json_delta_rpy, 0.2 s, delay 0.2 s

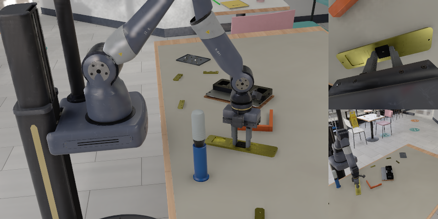R 478 -56 18, 0 0 -100, 86 -51 0, 33. Base. Camera 227 -1271 763, 1 90 -44, 100 -5 -8

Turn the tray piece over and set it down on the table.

{"arm": {"position": {"x": 0.5, "y": 3.4, "z": 10.9}, "rotation": {"roll": 0.0, "pitch": 0.1, "yaw": 0.0}, "grip": 0.00}}
